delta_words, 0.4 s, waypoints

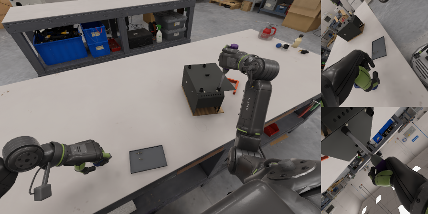R 306 309 607, 44 9 89, -87 27 40, 0, tips 35 64 103, 20 39 66, 5 37 67, -9 32 64, -23 34 64. L -213 514 209, 3 100 2, -85 4 -53, 5, tips 18 -33 106, 18 -62 108, 7 -43 74, -10 -41 66, -21 -39 59. Base. Head -26 46. Camera 606, 0 72 69, 100 0 0

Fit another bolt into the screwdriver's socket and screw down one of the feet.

R right 3 down 1 away 1 tipaway 0t499501500i501507490m499509490r499511488l500506481 L right 0 tipaway 0 close 1t500500500i500500500m500500501l500500500 B500500500 E501500
